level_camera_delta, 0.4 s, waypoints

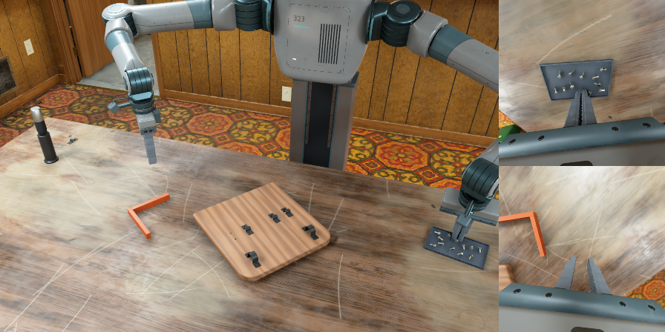R -320 773 1173, 0 100 0, -32 0 95, 28. L 549 839 876, 14 95 28, -89 -1 45, 3. Base. Camera 857, -1 57 82, 100 1 0

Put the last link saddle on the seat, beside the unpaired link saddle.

R424502594501566500504 L500501500500500500498 B500500500
